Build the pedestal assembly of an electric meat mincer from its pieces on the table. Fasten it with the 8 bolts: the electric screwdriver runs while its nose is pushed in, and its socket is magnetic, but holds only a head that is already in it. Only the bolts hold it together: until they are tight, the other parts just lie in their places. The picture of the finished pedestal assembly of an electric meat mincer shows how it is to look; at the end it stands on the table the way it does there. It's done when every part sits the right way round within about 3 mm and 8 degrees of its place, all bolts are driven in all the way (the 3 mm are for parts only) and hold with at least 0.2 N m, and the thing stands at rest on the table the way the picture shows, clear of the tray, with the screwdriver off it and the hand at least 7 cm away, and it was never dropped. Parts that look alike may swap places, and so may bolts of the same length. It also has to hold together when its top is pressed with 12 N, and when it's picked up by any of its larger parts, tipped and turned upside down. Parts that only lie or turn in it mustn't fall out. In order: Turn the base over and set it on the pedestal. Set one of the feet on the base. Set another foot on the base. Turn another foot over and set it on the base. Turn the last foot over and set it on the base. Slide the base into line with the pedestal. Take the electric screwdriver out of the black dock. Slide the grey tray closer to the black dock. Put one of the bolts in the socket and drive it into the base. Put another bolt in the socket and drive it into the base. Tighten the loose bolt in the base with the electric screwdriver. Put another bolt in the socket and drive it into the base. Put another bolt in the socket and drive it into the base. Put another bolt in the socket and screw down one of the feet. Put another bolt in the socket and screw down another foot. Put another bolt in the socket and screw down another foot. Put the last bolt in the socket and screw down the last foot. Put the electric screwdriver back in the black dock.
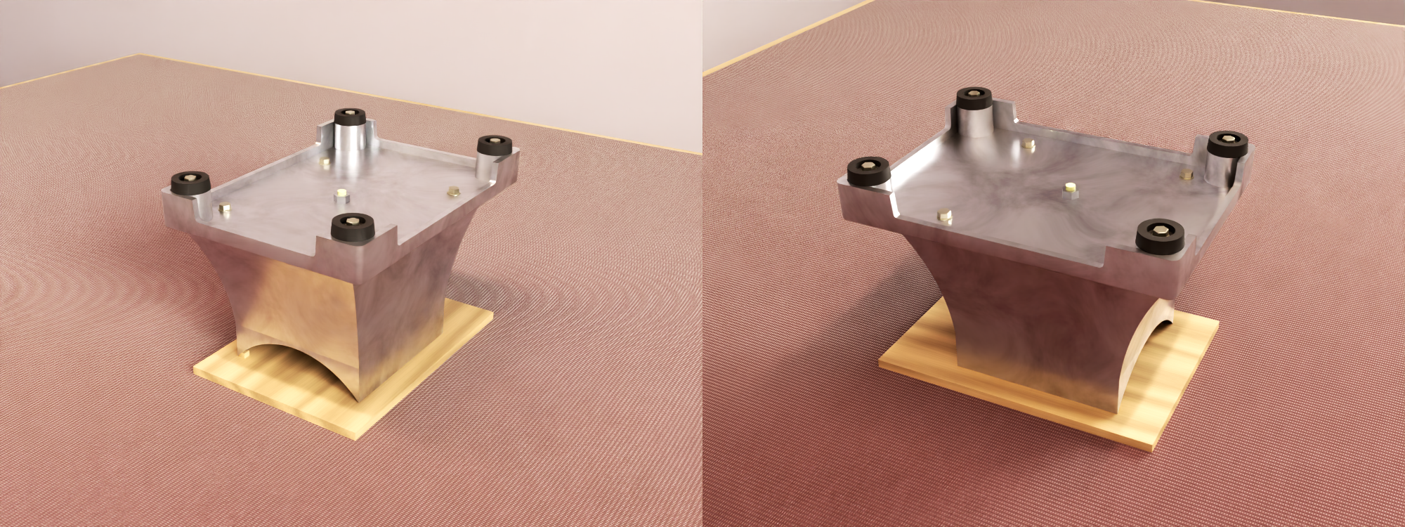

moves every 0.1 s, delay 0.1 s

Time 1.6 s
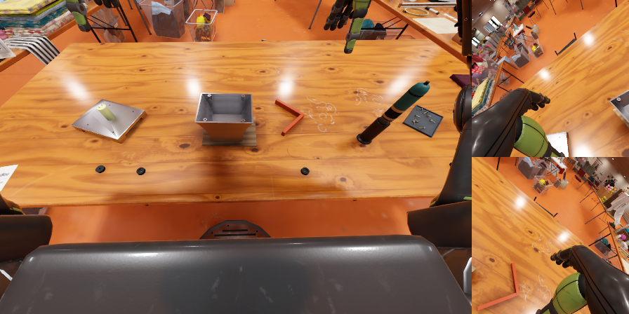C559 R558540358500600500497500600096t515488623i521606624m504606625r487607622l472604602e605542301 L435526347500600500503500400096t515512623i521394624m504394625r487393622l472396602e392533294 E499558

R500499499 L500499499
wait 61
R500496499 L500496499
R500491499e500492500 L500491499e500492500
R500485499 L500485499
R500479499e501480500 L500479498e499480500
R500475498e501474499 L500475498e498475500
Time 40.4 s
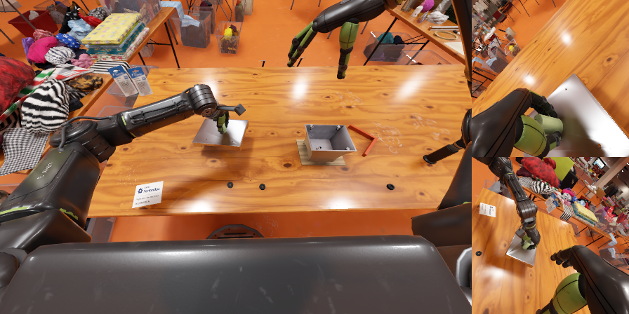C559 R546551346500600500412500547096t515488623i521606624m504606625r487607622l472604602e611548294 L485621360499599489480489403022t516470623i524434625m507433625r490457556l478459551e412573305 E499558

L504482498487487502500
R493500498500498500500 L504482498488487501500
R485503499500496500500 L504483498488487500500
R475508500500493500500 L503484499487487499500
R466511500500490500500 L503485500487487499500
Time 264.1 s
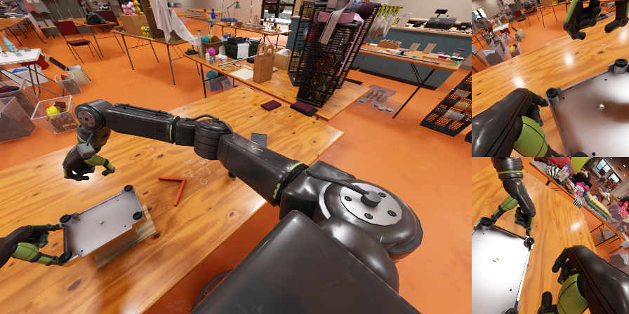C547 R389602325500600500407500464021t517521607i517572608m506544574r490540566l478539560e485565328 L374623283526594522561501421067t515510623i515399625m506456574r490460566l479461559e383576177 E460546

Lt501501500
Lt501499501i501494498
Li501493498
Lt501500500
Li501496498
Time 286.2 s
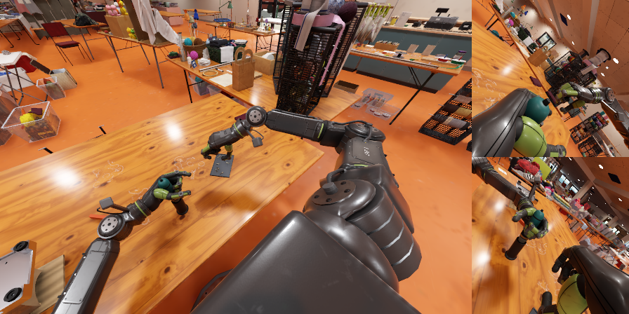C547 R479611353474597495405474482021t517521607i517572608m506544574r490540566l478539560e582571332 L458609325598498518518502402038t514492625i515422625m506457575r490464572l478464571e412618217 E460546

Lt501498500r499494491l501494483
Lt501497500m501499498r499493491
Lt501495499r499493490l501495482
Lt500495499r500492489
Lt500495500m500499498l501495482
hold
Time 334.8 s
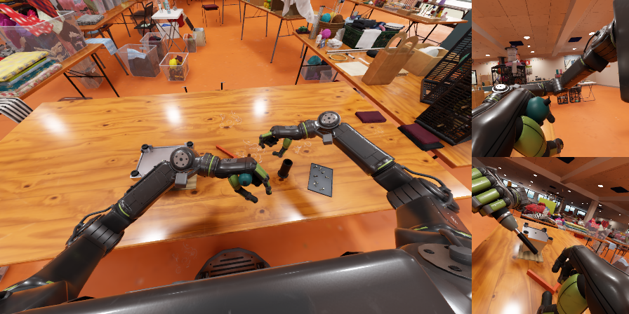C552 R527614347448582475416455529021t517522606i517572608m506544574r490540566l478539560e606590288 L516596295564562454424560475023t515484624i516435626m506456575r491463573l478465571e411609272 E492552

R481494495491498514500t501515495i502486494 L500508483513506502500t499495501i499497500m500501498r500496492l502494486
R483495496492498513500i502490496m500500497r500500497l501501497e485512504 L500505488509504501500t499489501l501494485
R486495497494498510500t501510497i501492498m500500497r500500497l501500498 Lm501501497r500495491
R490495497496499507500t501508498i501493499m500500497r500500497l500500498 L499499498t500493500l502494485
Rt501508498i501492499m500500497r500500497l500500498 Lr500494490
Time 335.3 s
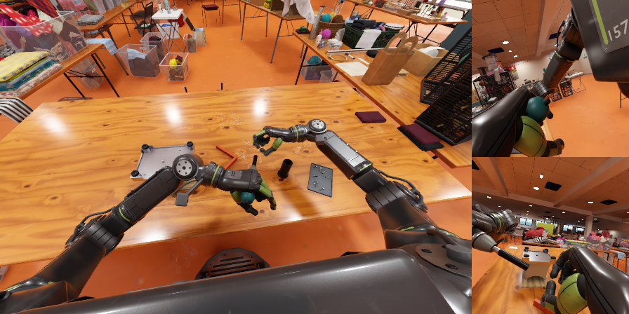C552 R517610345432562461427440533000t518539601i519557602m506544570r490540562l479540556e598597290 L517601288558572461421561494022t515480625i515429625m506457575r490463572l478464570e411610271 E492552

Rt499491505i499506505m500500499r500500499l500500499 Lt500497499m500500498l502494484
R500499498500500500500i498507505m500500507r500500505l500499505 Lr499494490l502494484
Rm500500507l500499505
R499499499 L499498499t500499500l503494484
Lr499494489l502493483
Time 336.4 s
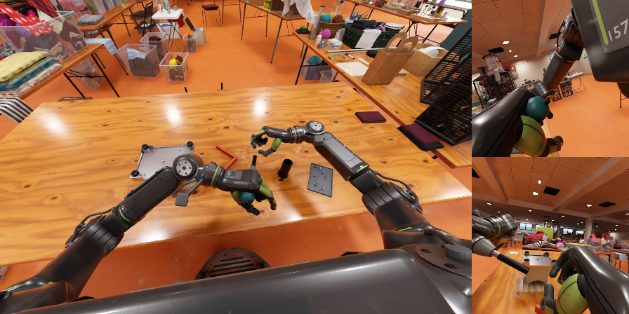C552 R516610344430559460429439534004t518533606i518561608m506543574r490540566l479539559e597598290 L517601288558571461421561494019t515477625i515429625m506457574r491463571l479466569e411610271 E492552

Ll503494482
Lm500499498l503493481
Lm501499498
Ll503494482
Ll502493482
Lt500500501
Ll502494482
Ll502493482
Ll501493482
Ll502494482
Lm499500498l501493482
hold
Lr499493490
Ll501493482
Lt501499499
Ll500493482
hold
Lm500499499
hold
Ll500493482
Lm501499498
Lt499500500
hold
Lt499500501
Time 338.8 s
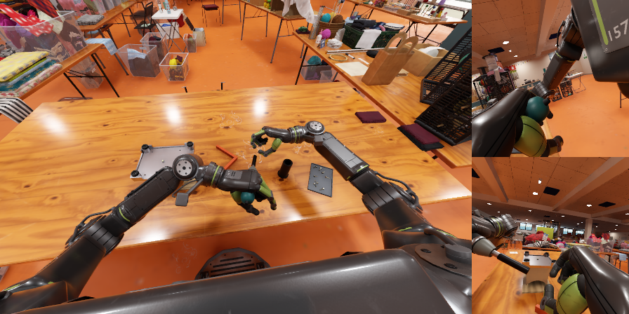C552 R516610344430559460429439534004t518533606i518561608m506543574r490540566l479539559e597598290 L517601288558571461421561494020t515478624i515429625m507456574r490464571l478467568e411610271 E492552

hold
hold
Lt500499500m499500498
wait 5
Ll500493481
Lt501499499
hold
Ll501493481
R500500503 Lr500493491
R502502508 Lm501499499
R502504512
R501505513 Lt500500501
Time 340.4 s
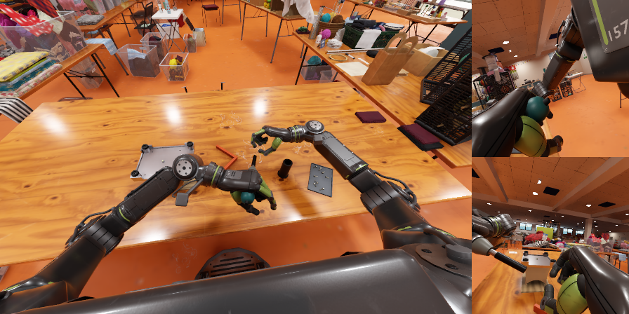C552 R517610346430559460429439534004t518533606i518561608m506543574r490540566l479539559e596598291 L517601288558571461421561494019t516477624i515429625m506456574r491464571l478467568e411610271 E492552

R501504511
R501502507 Lt499500501
R501500504
Lm499500498
Ll500493482
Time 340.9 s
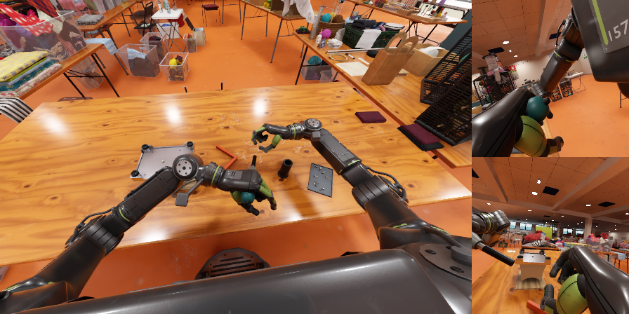C552 R518612352430559460429439534004t518533606i518561608m506543574r490540566l479539559e592598295 L517601288558571461421561494021t515478625i515429625m507456575r491463571l478467568e411610271 E492552

Lt500499499
hold
hold
Lt500499500
Lr499493490
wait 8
Lr499494490
Lm501500498
hold
Lr499493490
hold
hold
Lm500499499
Lm499499499
Lr500493490l501493482
hold
hold
Lt501500500
hold
Lr499493491
Re496503500 Lm500500498
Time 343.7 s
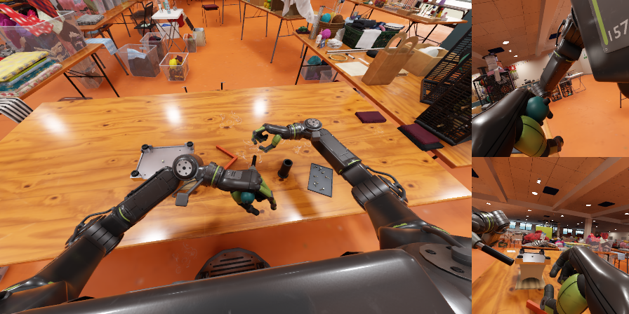C552 R518612352430559460429439534004t518533606i518561608m506543574r490540566l479539559e592598295 L517601288558571461421561494020t516478624i515429625m506456575r491464571l478467568e411610271 E492552

Re489510498
Re484516497 Ll500493482
Re482517497 Lt499500500
Re480516498
Re479514498
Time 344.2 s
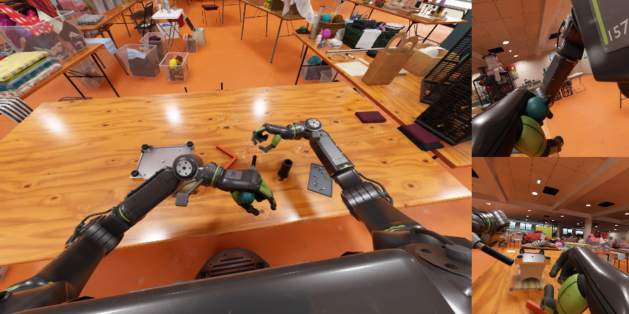C552 R518612352430559460429439534004t518533606i518561608m506543574r490540566l479539559e587603293 L517601288558571461421561494020t515478624i515429625m506456574r490464571l478467568e411610271 E492552

Re478513499 Lt500500501
Re477511500 Lr500493490
Re475510501 Lt500499500
Re480507501 Lm501499498
hold
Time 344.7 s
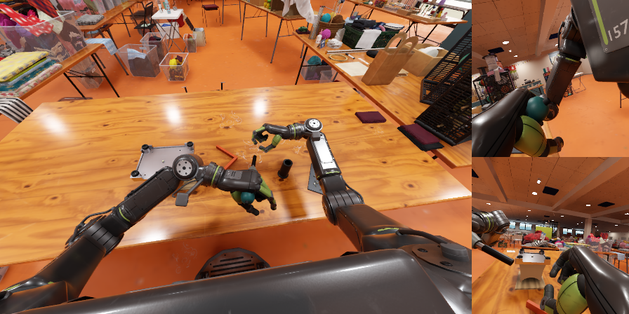C552 R518613352430559460429439534004t518533606i518561608m506543574r490540566l479539559e575610292 L517601288558571461421561494021t515478625i515429625m506456574r491464571l478467568e411610271 E492552

hold
Lt500499500l501493482
hold
Lr499493490
Lt500499500m499500498
hold
Ll500493482
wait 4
Lm500500499
Lt500498499
hold
hold
hold
Lt499500500
Lm500499498
Lt500501500
Lt500501501
hold
hold
hold
Lt501500500
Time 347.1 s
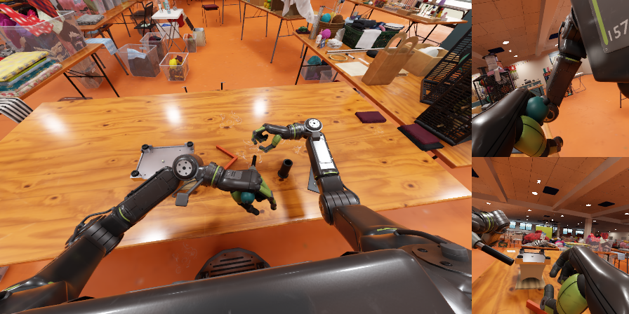C552 R518613352430559460429439534004t518533606i518561608m506543574r490540566l479539559e573611292 L517601288558571461421561494021t515479625i515429625m506456574r491464571l478467568e411610271 E492552

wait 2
Lt500499500
hold
R502500498500501499500
R508502497500504497500
R515503496500507494500
R523505495499510491500 Lt500498499
R528507495498512490500 Lm501500499
R530507495498513489500
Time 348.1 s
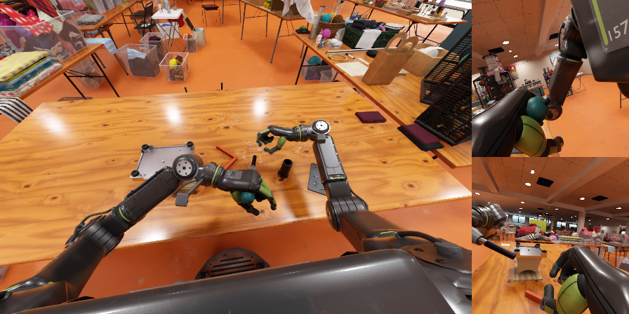C552 R524615351432565466428445542004t518533606i518561608m506543574r490540566l479539559e578613287 L517601288558571461421561494020t515478624i515429625m506456574r491464571l478467568e411610271 E492552

R530508495499513489500
R531509494499513489500 Lm500500498
R530509494499513489500
R528509495499513488500 Lt499500501
R527509495499513488500 Lt499501501m499500498r499494490
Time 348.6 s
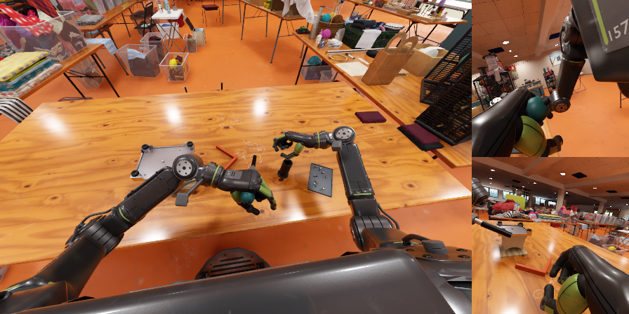C552 R541620349440577480431461561004t518533606i518561608m506543574r490540566l479539559e591614274 L517601288558571461421561494019t515477624i515429625m507457574r491464571l478467568e411610271 E492552

R527509495499513489500
R528509495498513489500
R529509494498513489500e512497480 Lt500499500
R529509494499513489500 Lr499493490
R528508494499513488500
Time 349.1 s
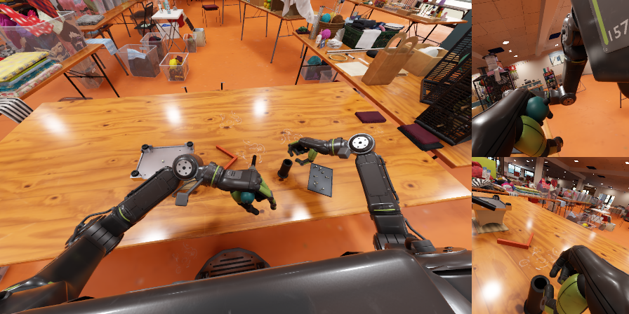C552 R558627348454588492442477578004t518533606i518561608m506543574r490540566l479539559e600612263 L517601288558571461421561494020t514478625i515429625m506457574r490464571l478467568e411610271 E492552

R528507495499514488500 Lt501499500
R529507496499514489500
R528507495498513489500
R528508495498513488500 Lm500499499
R528509495499513488500 Ll501492482
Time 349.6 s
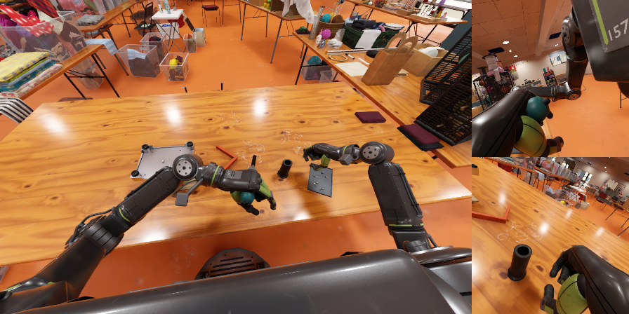C552 R574632346472596498460490591004t518533606i518561608m506543574r490540566l479539559e605610254 L517601288558571461421561494020t515478625i515429625m506457574r490464571l478467568e411610271 E492552

R527510495499513488500 Lt500498499r500493491
R526510496499513489500
R525509496499512489500
R522508496499510491500 Lm501500498
R516505497499508493500
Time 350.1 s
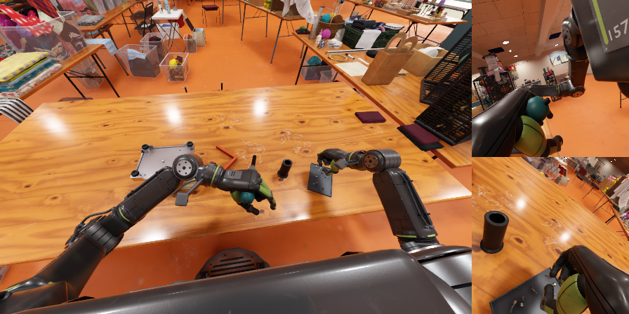C552 R589637344491600501480497598004t518533606i518561608m506543574r490540566l479539559e607609248 L517601288558571461421561494019t515477624i515429625m506456575r491464571l478467568e411610271 E492552

R509503498499505496500
R503501498 Lt500500501
Lt500501501l500493483
hold
Lm499500498
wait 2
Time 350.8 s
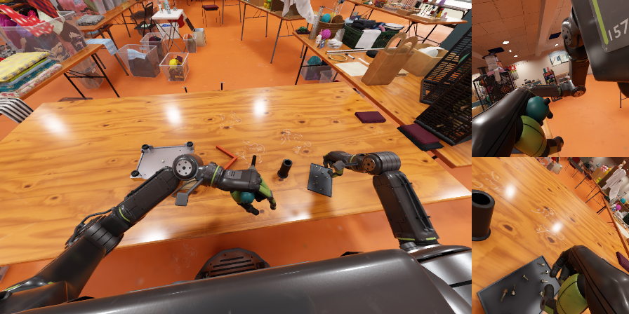C552 R595640343499600500490500600004t518533606i518561608m506543574r490540566l479539559e607609246 L517601288558571461421561494021t515478625i515429625m506456574r491463571l478467568e411610271 E492552

hold
Lr499494490
hold
hold
Lt500498499
hold
Lm500499499
hold
hold
Lr500493490
Lt500500501m500500498
hold
Ll500493482
Lt499500500
hold
hold
Lt500499500r499493490
Lt501499500
hold
Ll501493482
hold
hold
Lt500499499
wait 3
Lm501500498l500493482
hold
hold
Lt500500501
hold
Lm500500499
R498500499
R495504499 Lm499500499
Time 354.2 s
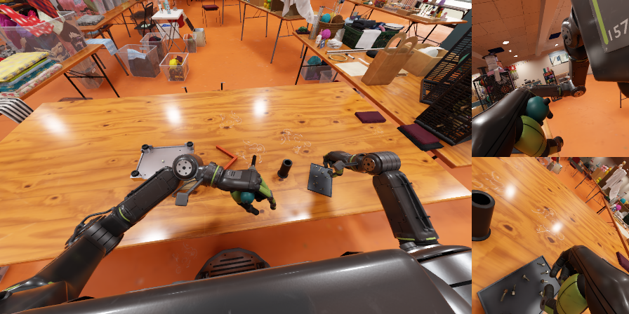C552 R595640343499600500490500599004t518533606i518561608m506543574r490540566l479539559e607609246 L517601288558571461421561494020t515478625i515429625m507456574r491464571l478467568e411610271 E492552

R491510500500499499500e492508500
R487516500 Lt500498500
R485519500501499500500 Lm500499498
R488517500501499500500 Lr499493491
R493514499
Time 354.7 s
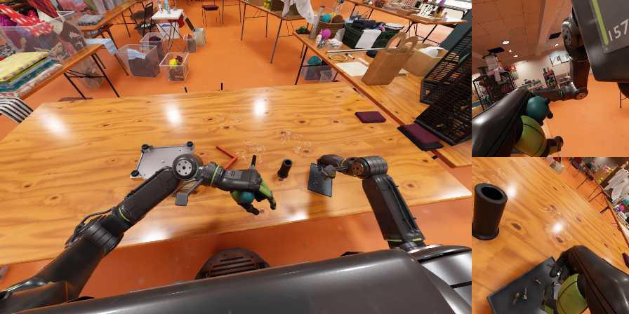C552 R591646343500600499489501599004t518533606i518561608m506543574r490540566l479539559e603612246 L517601288558571461421561494020t515478625i515429625m506457575r491464571l478467568e411610271 E492552

R496511499
R498509499
R499505500 Lt501499499
Ll501493482
hold
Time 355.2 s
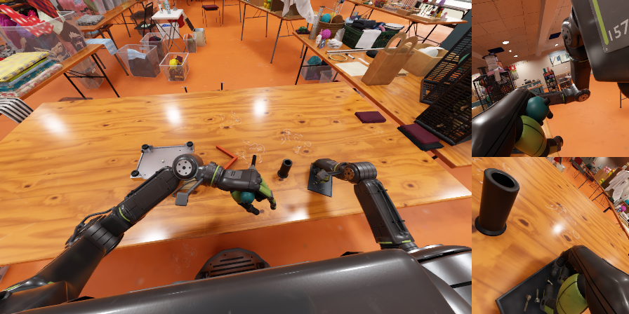C552 R589653344500600500488500599004t518533606i518561607m506543574r490540566l479539559e601614245 L517601288558571461421561494020t515477624i515429625m506456574r490463571l478467568e411610271 E492552

Ri500501501
hold
Lt499500500m500500498r500493490
Lt499501501
Ll500493482
hold
Lr499494490
Ri499502502
hold
Lm500500499
hold
Lt500498499
hold
hold
hold
hold
hold
Lt500500501
Ri499503502 Lm500500498l501493482
hold
Lt501499500
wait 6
R499501499i499503502
R499502499 Lt499500500
hold
R499503499
Rt500503500i500499501 Lm500499498l500493482
Rt500503499i500498500
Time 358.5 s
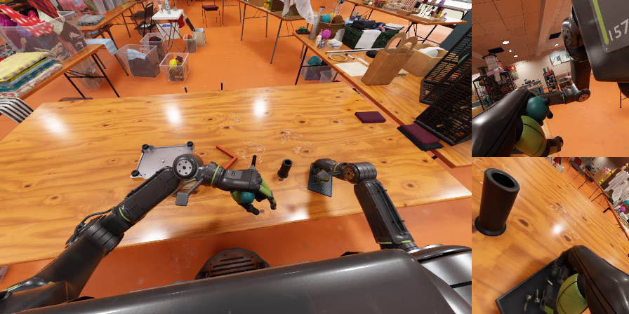C552 R589653344500600501488499599004t518533606i518561607m506543574r490540566l479539559e601614246 L517601288558571461421561494020t515478625i515429625m506457574r490464571l478467568e411610272 E492552

Rt501508497i501493497m500500497r500501498l500501498 Lt500499499
Rt501511494i502489494r500500497l501500497
Rm500500497l501500497
Rt501506497i501495498m500500497r500500497l501500498
R500502498t500503500i500496500m500500497r500500497l500500498
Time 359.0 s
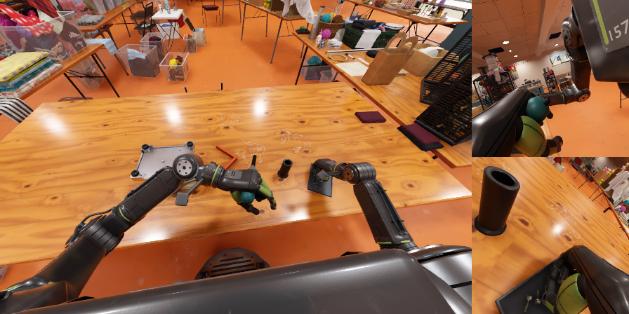C552 R589653344500600501488499599000t518540603i519555604m506543571r490540563l479539557e600614245 L517601288558571461421561494020t515477624i515429625m506456574r490464571l478467568e411610271 E492552

Rt500502500i500497500m500500497l500500498
Rt500500501i500498500m500500497r500501497l500500498 Lt500500501r500493491
Rt500499501i500499500m500500497r500501497l500501498
R500503498m500500497l500501498
Rt500503499i500498500m500501498r500501498 Lt501500500
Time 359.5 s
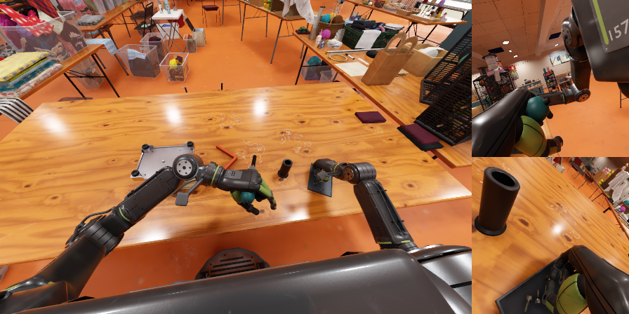C552 R589653344500600501488499599000t518540604i519555605m506544566r490540559l479540554e601614246 L517601288558571461421561494020t515478624i515429625m506456574r491463571l478467568e411610272 E492552

Rt500505497i501496498m500501498l500501499 Lm499500499
Rt500507496i501494497r500501499l500501499 Lt501499500
R499503498i501493497r500501499l500501499 Lt500499500
R499503498t501509496i502492497r500501499 Lr499494490
Rr500501499 Lm500500498
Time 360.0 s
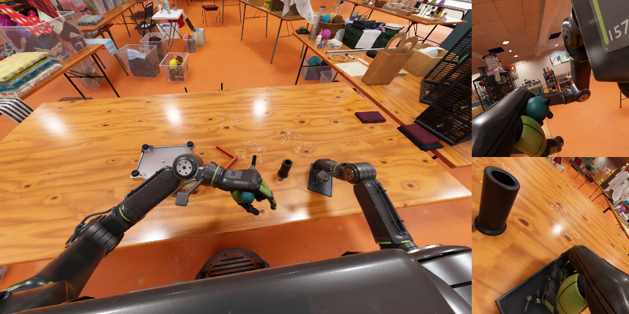C552 R589653344500600501488499599000t518540604i519555605m506545563r490542557l478541551e600614245 L517601288558571461421561494020t515478625i515429625m506456575r491463571l478467568e411610272 E492552

hold
Ri498492496
Ri498492496 Lm501500498
Rt502507497
Rt502505498i501493497e517486500
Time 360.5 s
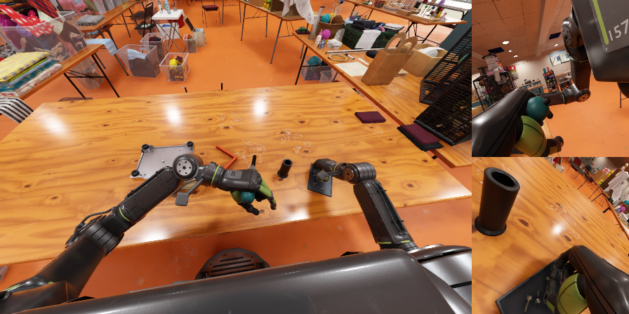C552 R589653344500600501488499599000t517541603i519554606m507545563r490542556l478542551e601614246 L517601288558571461421561494020t515478625i515429625m506456574r491464571l478467568e411610272 E492552

Rm500500501r500500501
Rt502503499i500496498l501500501 Lt499499500
Rt502501501i500499500m500500502r500500502l501499502 Ll501493482
R500503497498500499500t502500502m500499503r500499503l501499503 Lm500500499
R500502496m500499504r500499503
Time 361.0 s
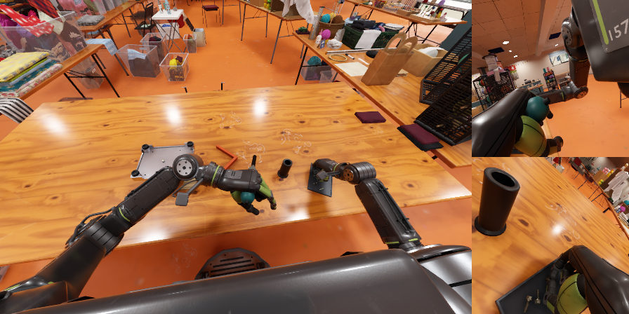C552 R589653344500600501488499599000t517540603i519554605m507544564r490542557l479541552e605611246 L517601288558571461421561494020t515478624i515429625m507456574r491464571l478467568e411610272 E492552

R500501497r500499503l500499502 Lt500499500
R500500497t501502500i500498500m500500502
R500498498499500500500t501503499i501497500
R499495498 Lm499499498
R499491499t500504498i500496498r500500499
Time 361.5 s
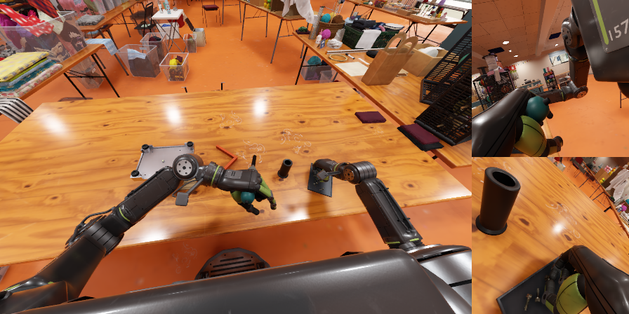C552 R589653343500600499488501599000t519540606i519554606m507543568r490541561l479540555e605610246 L517601288558571461421561494020t515478624i515429625m506457574r491464571l478467568e411610271 E492552

R499488500t500505498i500495498m500500499 Lt501499500
R499486500i501495497l500501499
R499481500t500506497i501494497r500501499 Ll500493483
R498474500500499500500t500507496i501493496m500501499
R492467500499496502500t501508496r499501499 Lm500500499
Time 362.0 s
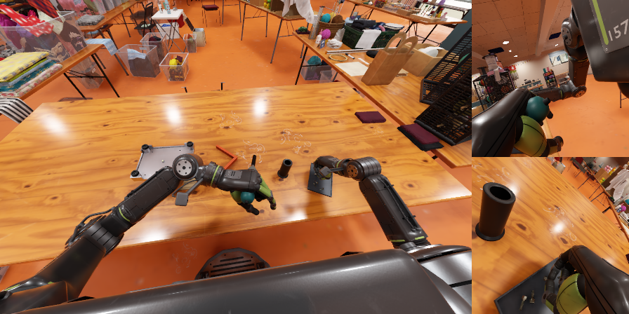C552 R588647343500600499488501599000t519540606i519554607m507543568r490541560l478541554e607609247 L517601288558571461421561494020t515478625i515429625m506456574r491464571l478467568e411610271 E492552

R483462499498492504500i502492495m500501498r499500499l500500499
R477460499498489505500t501509495r500500498
R473460499497488506500i502491494l500500499 Lm501500498
R471461498497488506500t500510494i500490493m500500499l501501499 Lt500499499
R471461498497487506500t501510494i500489492m500500499r500501499
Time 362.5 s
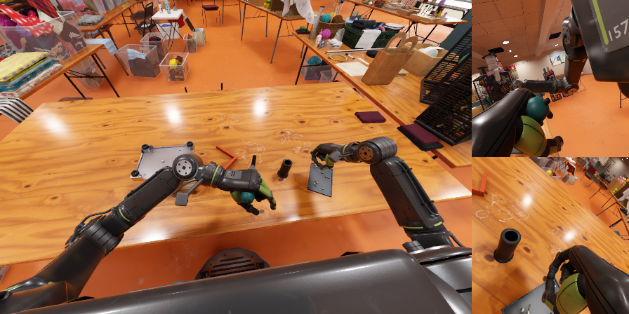C552 R579627343494600495473503596000t519541606i521554607m507545565r490542558l478541553e612602255 L517601288558571461421561494020t515478625i515429625m506456575r491464571l478467568e411610271 E492552

R471461498497487507500m500500498l500501499
R471460498497487507500i500488492r500501498l500500499e498492529
R470461498497487506500l500500499
R467461499497487506500 Lt500500501
R467461500497486507500 Lm499500498l501493482
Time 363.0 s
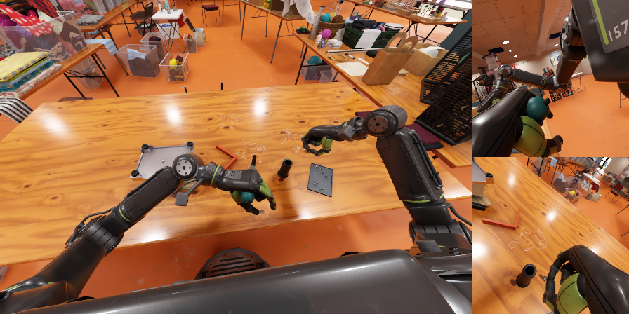C552 R563607342485598487450504587000t518541605i520554608m507545563r490543556l478542551e612596270 L517601288558571461421561494019t515477624i515429625m507456574r491464571l478467568e411610271 E492552

R467462501496484507500
R468464502496484507500
R467467502496484506500e481486537
R467470501496484506500e482483534
R466473500495484506500 Ll500493482
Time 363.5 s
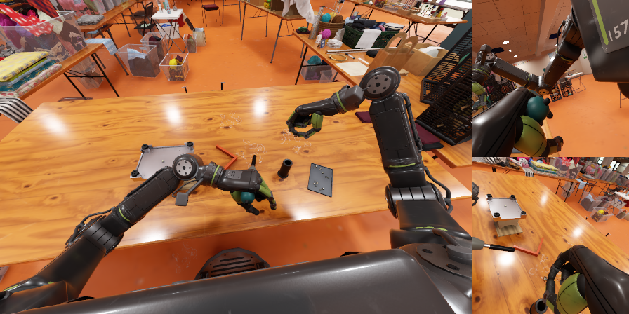C552 R545587343479595475427502569000t518541606i520554608m507545563r490543556l478542551e604590291 L517601288558571461421561494020t515478625i515429625m506456574r491464571l478467568e411610271 E492552

R468481500495484505500e480485528
R470490502494483504500i502488491m500500499e483484523
R473500503494484504500e483487519 Lt499499500m500500499
R473508503493484503500
R476519504492485502500
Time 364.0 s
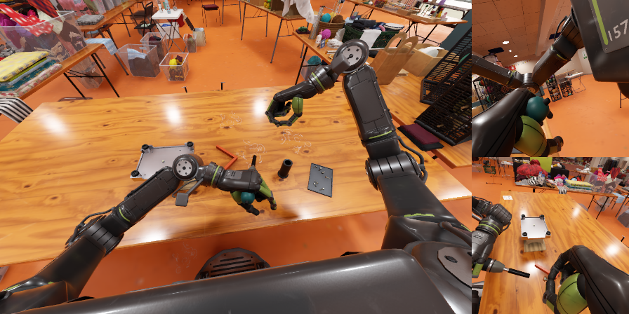C552 R531579343481590460411502545000t518541606i519554608m507545563r490543556l478542551e594582305 L517601288558571461421561494020t515478625i515429625m506456574r491464571l478467568e411610271 E492552

R480530504492487502500e481502510 Lm501499498
R486539504492490501500 Lt500499500
R491544505493492499500t503510495e485507505
R494546504493493499500 Lt501499499
R495543503493493499500
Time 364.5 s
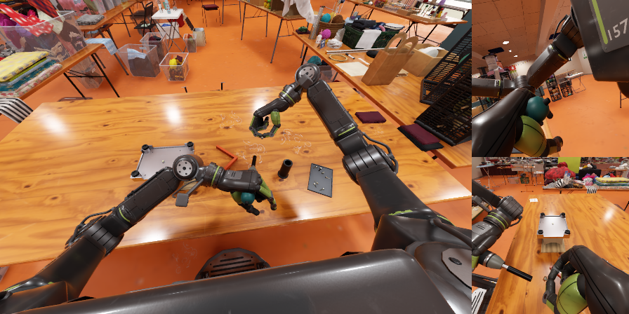C552 R520597346492581442402504520000t518541606i519554607m507545562r490543556l478542551e583584310 L517601288558571461421561494020t514478625i515429625m507456574r491464571l478467568e411610271 E492552

R494533496495495499500 Lt501500500
R494515485498497499500 Lm499500499
R495501481
R497495483500500500500t501510494
R498495489
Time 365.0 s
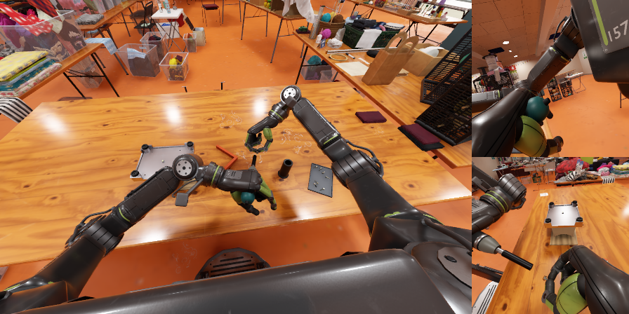C552 R518611342498576435401507512000t519541606i519554607m507545562r490543556l478542551e579589309 L517601288558571461421561494020t515478624i515429625m506456575r491464571l478467568e411610271 E492552

Lm500500498
R499498499
hold
Lt500499500
hold
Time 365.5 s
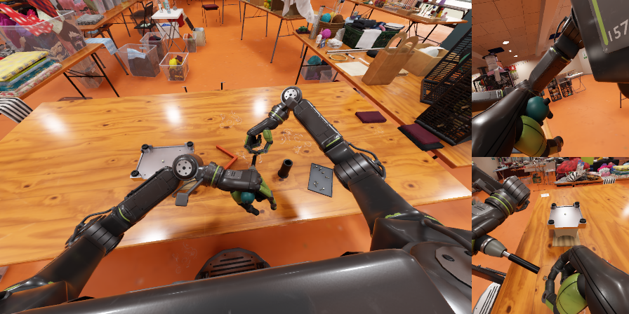C552 R518610339498576435401507512000t519540606i519554607m507545562r490543556l478542551e580590308 L517601288558571461421561494020t515478624i515429625m506456574r491464571l478467568e411610271 E492552

Rt501510495
hold
hold
Ll501493482
hold
hold
hold
Lr499493491
Ri503488491 Lm501500498
hold
hold
Lt499499500
Lm500500498
hold
Rt500510495 Lm499500498r499494490
hold
Lt500499500l500493483
Lr500493490
Lt501499500
Lt501500500
Ri503488490
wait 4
Lm501500499
Rt500509495
hold
hold
Ll501493482
Lm499499498
hold
Rt500509496
R499499498 Ll500493482
R496497496 Lt500499500
